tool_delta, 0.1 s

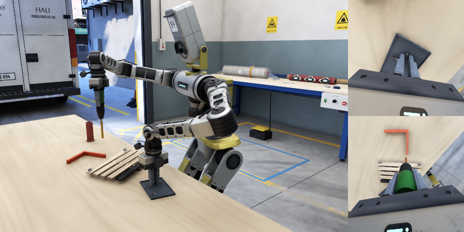R -350 266 1338, 0 100 0, 14 0 99, 37. L -83 531 1054, 0 100 0, 79 0 62, 10. Base. Camera 1306, 0 24 97, 100 1 0

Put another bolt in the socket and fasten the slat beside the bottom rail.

R500500498500500500463 L500500502500500500490 B500500500
